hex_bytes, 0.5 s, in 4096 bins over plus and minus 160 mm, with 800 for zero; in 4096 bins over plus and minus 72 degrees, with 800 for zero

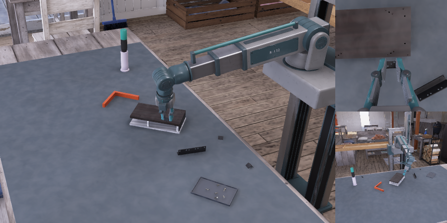R 19 1010 1556, 9 95 31, 96 0 -27, 20. Base. Camera 1097, 1 54 84, 100 -2 0

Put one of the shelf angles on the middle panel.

88D7FF8F58099DC807E2B800800800
